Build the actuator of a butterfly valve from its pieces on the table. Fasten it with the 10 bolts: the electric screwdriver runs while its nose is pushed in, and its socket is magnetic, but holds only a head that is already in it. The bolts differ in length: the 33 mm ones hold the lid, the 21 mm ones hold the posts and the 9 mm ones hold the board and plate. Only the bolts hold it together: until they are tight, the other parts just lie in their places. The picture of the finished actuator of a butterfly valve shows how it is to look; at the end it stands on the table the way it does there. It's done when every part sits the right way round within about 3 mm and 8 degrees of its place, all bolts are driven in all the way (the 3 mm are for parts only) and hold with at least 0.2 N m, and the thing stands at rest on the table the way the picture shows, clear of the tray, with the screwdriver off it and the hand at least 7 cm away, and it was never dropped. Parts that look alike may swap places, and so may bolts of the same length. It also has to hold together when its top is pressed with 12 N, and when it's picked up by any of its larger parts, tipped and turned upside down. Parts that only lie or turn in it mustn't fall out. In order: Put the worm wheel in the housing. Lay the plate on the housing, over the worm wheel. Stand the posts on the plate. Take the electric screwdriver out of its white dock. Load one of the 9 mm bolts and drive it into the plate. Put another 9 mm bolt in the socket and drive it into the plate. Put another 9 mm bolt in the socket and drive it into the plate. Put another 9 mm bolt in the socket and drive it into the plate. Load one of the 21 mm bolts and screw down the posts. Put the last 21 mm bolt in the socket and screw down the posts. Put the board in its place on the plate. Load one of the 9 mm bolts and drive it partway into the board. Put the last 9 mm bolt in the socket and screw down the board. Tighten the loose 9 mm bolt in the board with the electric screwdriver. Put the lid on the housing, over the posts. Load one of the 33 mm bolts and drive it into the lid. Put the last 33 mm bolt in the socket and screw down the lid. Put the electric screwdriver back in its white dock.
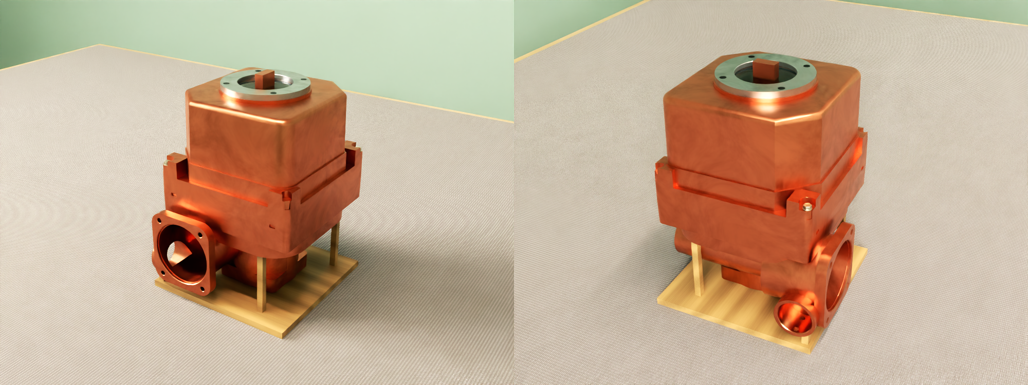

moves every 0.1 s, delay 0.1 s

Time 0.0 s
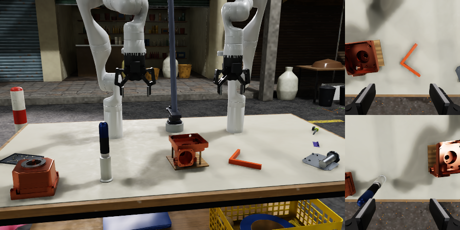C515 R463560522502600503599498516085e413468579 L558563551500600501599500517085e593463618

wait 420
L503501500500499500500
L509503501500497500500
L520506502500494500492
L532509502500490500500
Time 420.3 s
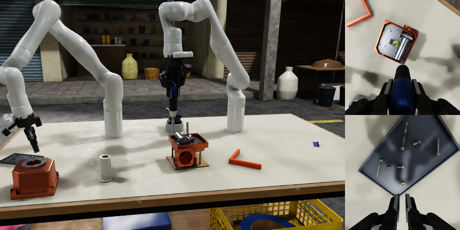C515 R351624550513599510448498585010e365484585 L499563552502600499424501435032e531477623

hold
R500500500
R500500500
hold
hold
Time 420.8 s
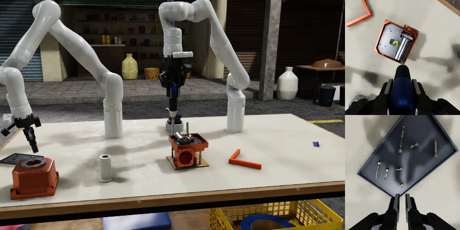C515 R351624550513599510448498586010e365484585 L499563552502600499424501435032e531477623

hold
hold
hold
hold
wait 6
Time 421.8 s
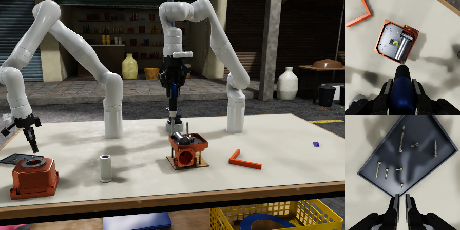C515 R351624550513599510448498586010e365484585 L499563552502600499424501435032e531477623

hold
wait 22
L500500499
L501502499
L501504498
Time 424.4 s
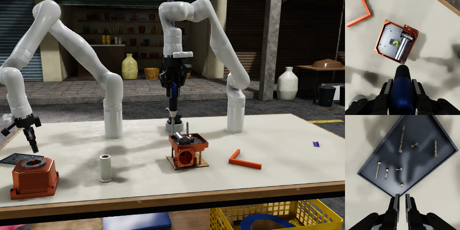C515 R351624550513599510448498586010e365484585 L499563551502600499424501435032e531477623

L501505499
L500505499
L500505500
L500505500
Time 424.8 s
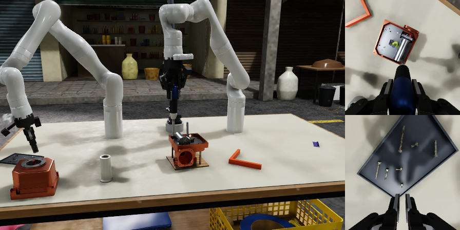C515 R351624550513599510448498586010e365484585 L499566551502600499424501435032e530477622

L500505500
L500505500
L500499500
hold
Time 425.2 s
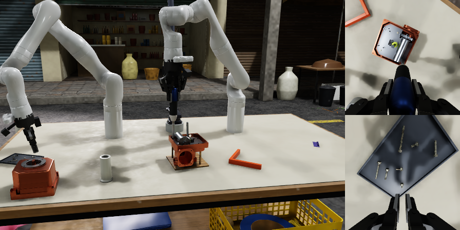C515 R351624550513599510448498586010e365484585 L499567551502600499424501435032e530478622

hold
hold
hold
hold
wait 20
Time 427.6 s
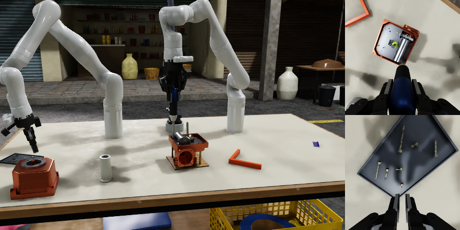C515 R351624550513599510448498586010e365484585 L499567551502600499424501435032e530478622

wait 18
L500500501
hold
L501500502
hold
